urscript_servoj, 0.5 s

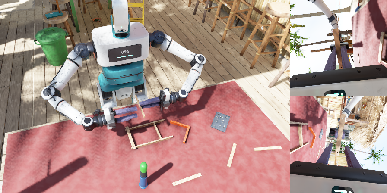R joints 49 49 -63 92 158 -53 -7, 465 -40 240, 0 100 0, 0 0 100, 48. L joints 53 53 -73 102 165 -43 -13, 425 10 239, 0 -100 0, 0 0 -100, 17. Torso joints 347. Base. Camera 1228 -253 1186, -65 23 -72, 32 95 1
servoj([0.8505, 0.8616, -1.0997, 1.6065, 2.7619, -0.9184, -0.1152]) # right
rq_move(159) # right
servoj([0.9187, 0.9187, -1.2764, 1.7821, 2.8803, -0.7501, -0.2226]) # left
rq_move(221) # left
set_torso([0.347])
set_base([0.000, 0.000, 0.0000])

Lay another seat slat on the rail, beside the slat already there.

servoj([0.8393, 0.8349, -1.0859, 1.6082, 2.7323, -0.9010, -0.0974]) # right
rq_move(185) # right
rq_move(255) # left
